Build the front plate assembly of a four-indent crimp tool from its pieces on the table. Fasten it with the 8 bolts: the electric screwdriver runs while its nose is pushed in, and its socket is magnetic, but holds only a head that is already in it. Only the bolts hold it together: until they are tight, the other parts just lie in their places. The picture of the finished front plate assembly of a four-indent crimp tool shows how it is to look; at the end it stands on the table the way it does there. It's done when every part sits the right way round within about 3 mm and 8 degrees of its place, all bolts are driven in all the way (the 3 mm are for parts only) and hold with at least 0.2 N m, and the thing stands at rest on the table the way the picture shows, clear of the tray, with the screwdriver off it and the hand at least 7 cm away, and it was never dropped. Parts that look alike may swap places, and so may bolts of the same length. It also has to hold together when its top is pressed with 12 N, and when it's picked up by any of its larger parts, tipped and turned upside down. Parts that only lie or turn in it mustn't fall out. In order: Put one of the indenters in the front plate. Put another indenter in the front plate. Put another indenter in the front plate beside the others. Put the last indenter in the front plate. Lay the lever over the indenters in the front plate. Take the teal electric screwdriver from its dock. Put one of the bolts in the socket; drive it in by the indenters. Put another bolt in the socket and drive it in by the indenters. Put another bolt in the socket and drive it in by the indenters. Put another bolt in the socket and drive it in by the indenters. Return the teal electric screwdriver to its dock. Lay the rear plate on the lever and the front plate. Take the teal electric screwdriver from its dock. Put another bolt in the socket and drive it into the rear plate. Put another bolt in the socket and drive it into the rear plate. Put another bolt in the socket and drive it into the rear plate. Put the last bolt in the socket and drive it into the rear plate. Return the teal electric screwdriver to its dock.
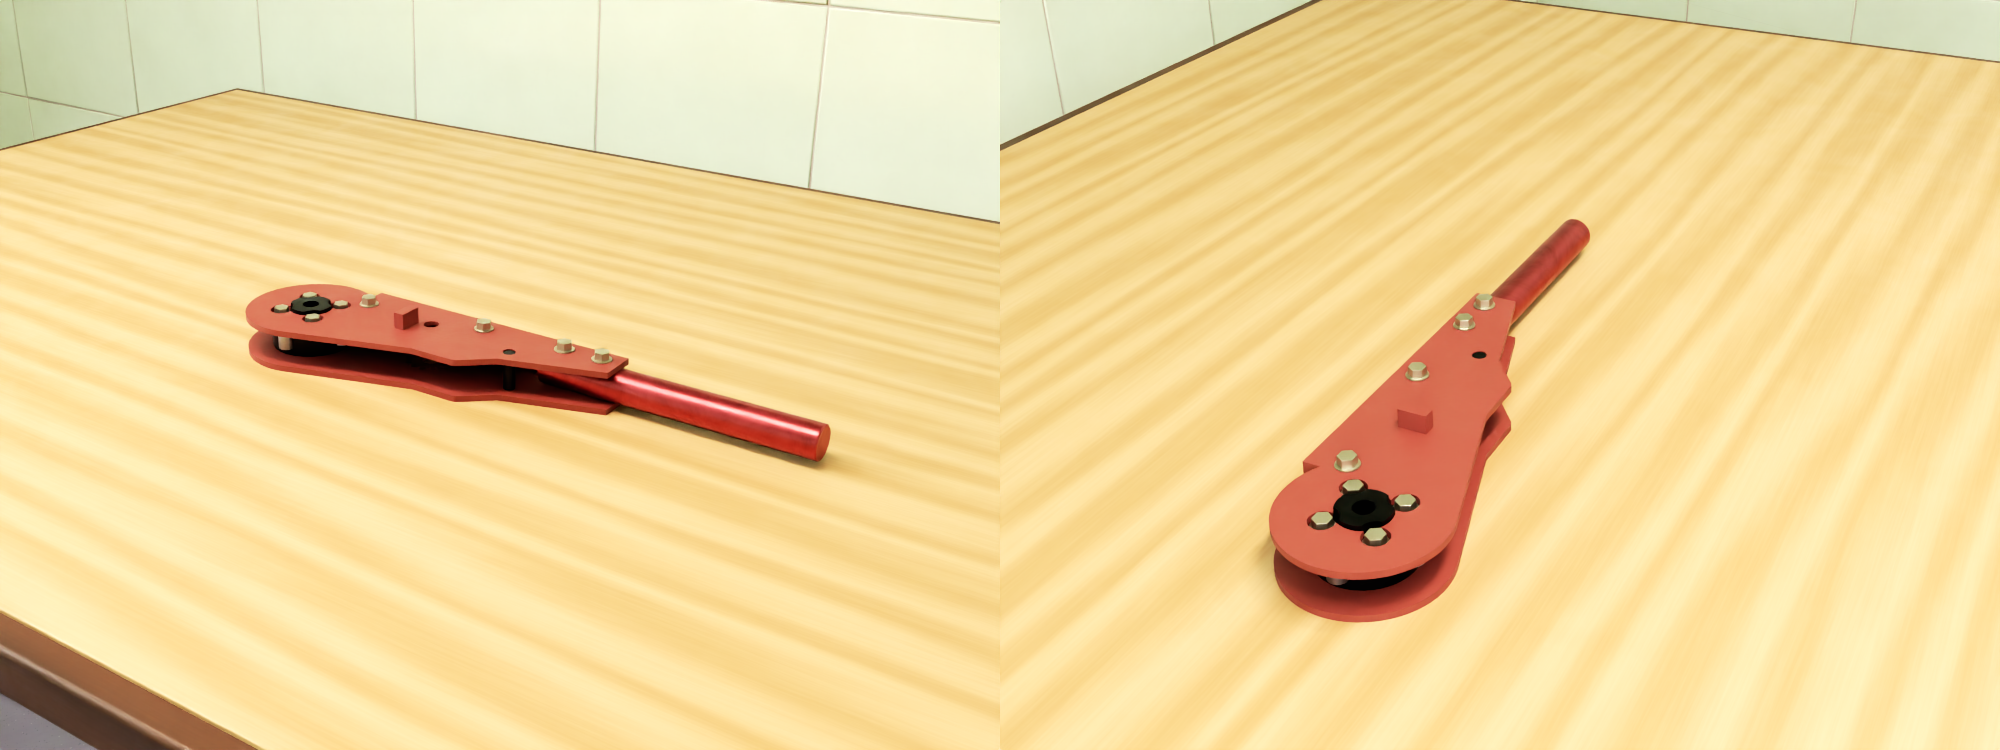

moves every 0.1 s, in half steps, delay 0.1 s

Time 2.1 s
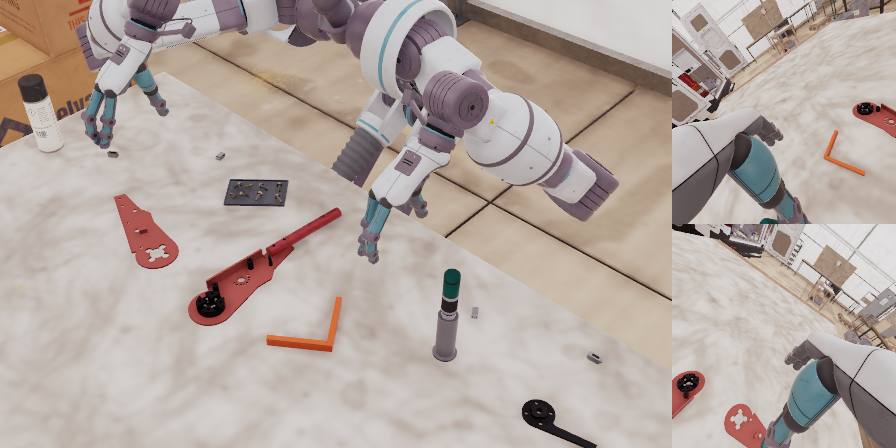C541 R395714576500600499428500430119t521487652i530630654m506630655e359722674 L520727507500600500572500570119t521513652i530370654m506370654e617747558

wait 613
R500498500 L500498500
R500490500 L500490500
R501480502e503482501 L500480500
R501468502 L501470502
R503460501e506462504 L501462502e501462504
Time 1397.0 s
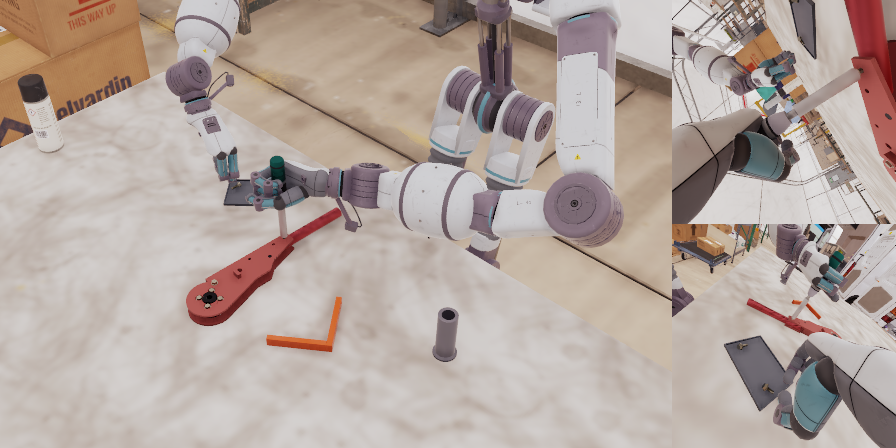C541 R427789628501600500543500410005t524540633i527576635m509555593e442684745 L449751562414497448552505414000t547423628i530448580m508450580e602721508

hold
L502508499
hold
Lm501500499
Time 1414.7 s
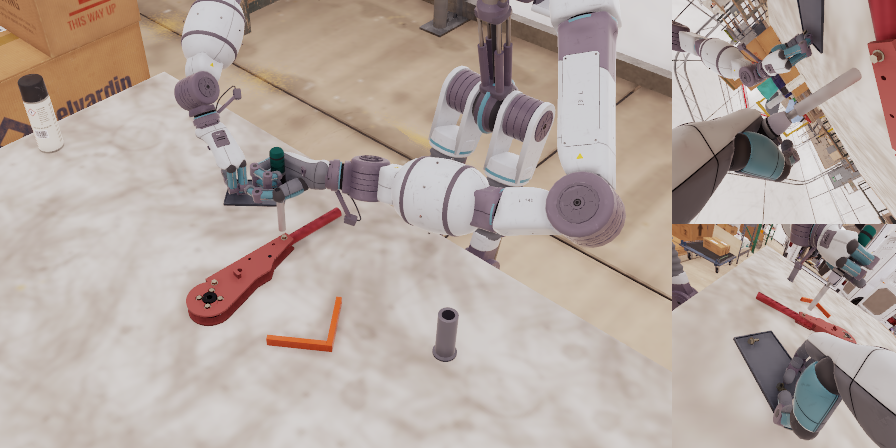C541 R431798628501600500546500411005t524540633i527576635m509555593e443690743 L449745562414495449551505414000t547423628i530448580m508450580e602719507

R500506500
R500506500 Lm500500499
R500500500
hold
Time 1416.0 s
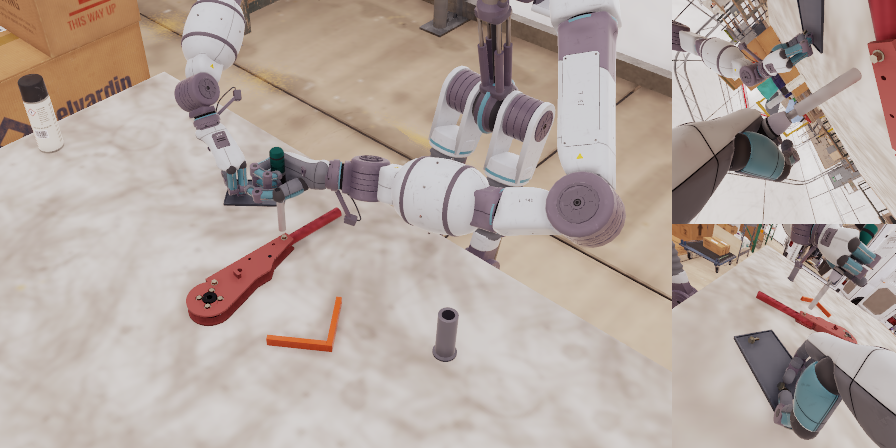C541 R431799628501600500545500411002t524542633i527574635m509555593e443690743 L449745562414495449551505414000t547423628i530448580m507450580e602719507

Rt501505498i501496498
Rm500500496 Lm501500499
R501502502t500503499m500500496
Rt500503500i500498500m500500496
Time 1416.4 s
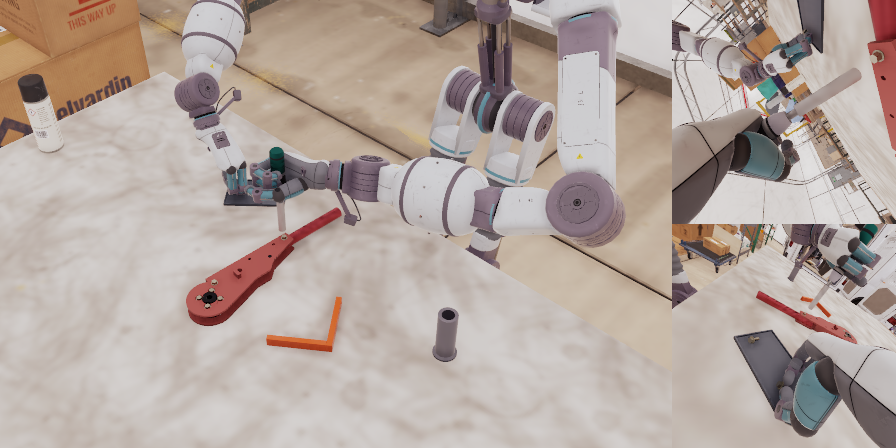C541 R431799628501600500546500411000t525547631i528570633m509555587e443690743 L449745562414495449551505414000t547423628i530448580m508450580e602719507

R500502500i500498500m500500496
Rt500502500i500498500m500500496
R500502500t500503499i500497499m500500496
Rm500500496
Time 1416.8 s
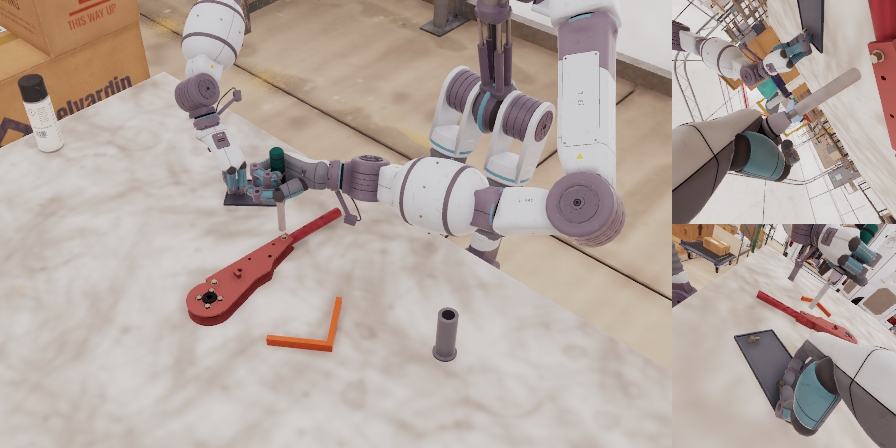C541 R431799628501600500546500411000t524548632i527569634m509555582e443690743 L449745562414495449551505414000t547423628i530448580m508450580e602719507

R500502500
Rm500501498 Lm499499499
Ri501497499
R500502500498500501500m500501499
hold
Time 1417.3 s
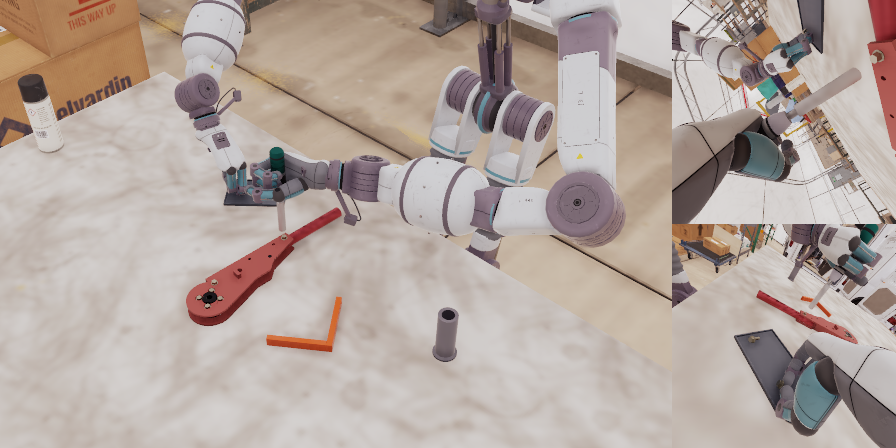C541 R431799628501600500546500411000t524548632i528569634m509556579e443690743 L449745562414495449551505414000t547423628i530448580m507450580e602719507

Ri500497499
Lm500500499
hold
Rt501503499
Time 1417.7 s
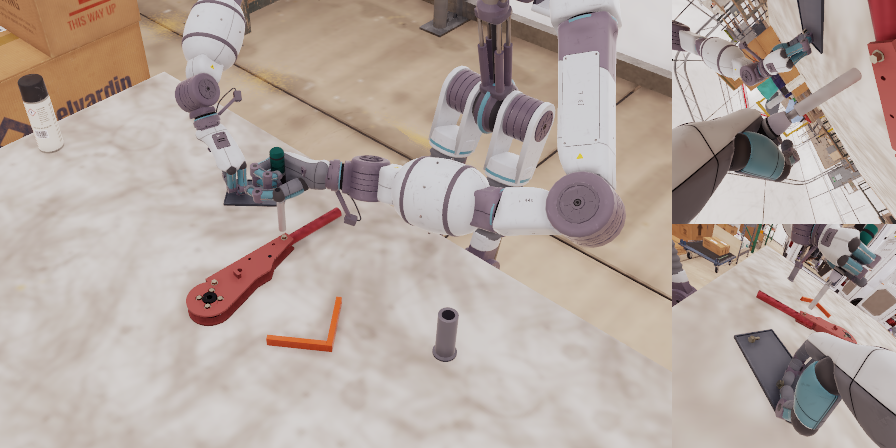C541 R431799628500600499546499411000t524548631i527569634m509556579e443690743 L449745562414495449551505414000t547423628i530448580m507450580e602719507

hold
hold
hold
Re510518505 Lm501500499
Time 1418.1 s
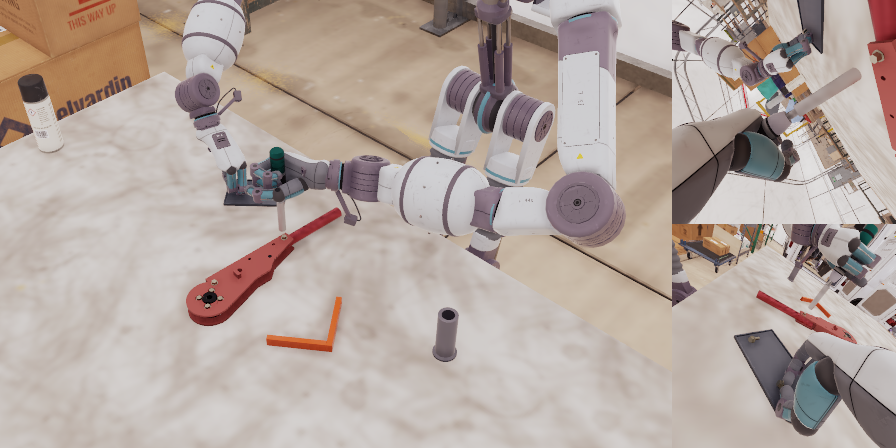C541 R431799628500600499546499411000t524548631i527569634m509556579e443690743 L449745562414495449551505414000t547423628i530448580m507450580e602719507

hold
hold
hold
Lm500499499
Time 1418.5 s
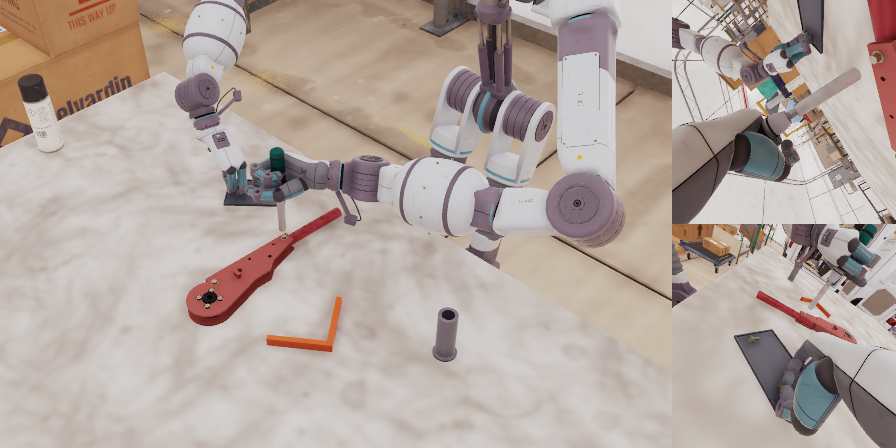C541 R431799628501600499546499411000t525548631i527569634m509556579e444692744 L449745562414495449551505414000t547423628i530448580m508450580e602720507

hold
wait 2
R500500500t501504499i501496498
R500494500t501509497i502491496m500499502 Lm499500499
R500486500t502515493i503485492
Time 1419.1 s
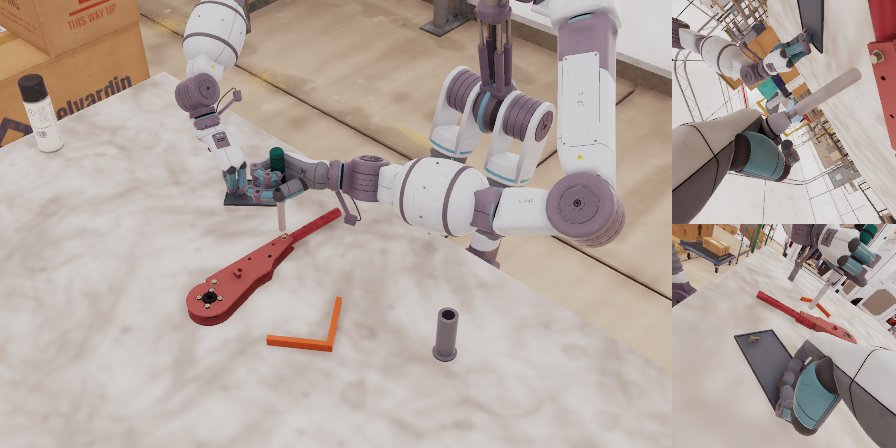C541 R431799628501600499545499411000t525549632i528569634m509556579e444692744 L449745562414495449551505414000t547423628i530448580m508450580e602720507

R500472500t502516491i503484490m500500501
R500460500t503517491i503483489m500501499
R499446496500504496500
R500438489500510489500 Lm500499499
